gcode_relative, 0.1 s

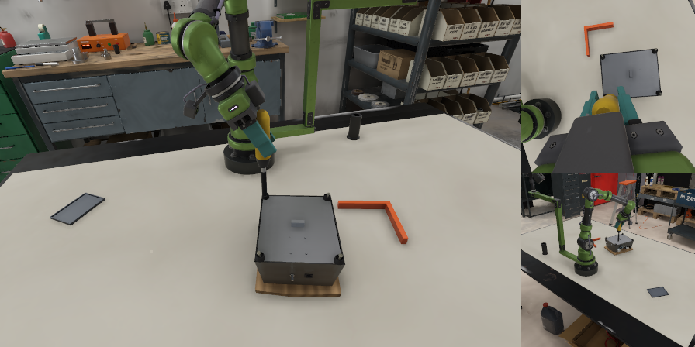R 340 -17 242, 11 49 -87, 98 -21 0, 35. Camera 825 -128 505, -82 16 -56, 22 97 -4

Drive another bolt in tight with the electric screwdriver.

G91 G1 X20.2 Y-5.4 Z-1.3 A0.0 B0.0 C0.0 S0.0
